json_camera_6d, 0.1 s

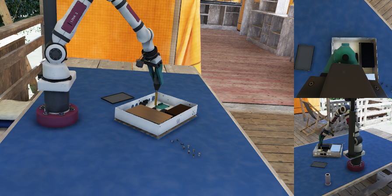R 51 -82 1386, 24 73 63, 73 29 -61, 34. Camera 557, 8 -93 -35
{"arm": {"position": [0.051, -0.082, 1.386], "rotation": [0.634, -0.613, 0.470, 0.735, 0.290, -0.613], "gripper": 0.034}}

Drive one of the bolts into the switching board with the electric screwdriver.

{"arm": {"position": [0.051, -0.084, 1.386], "rotation": [0.636, -0.607, 0.476, 0.735, 0.288, -0.614], "gripper": 0.000}}
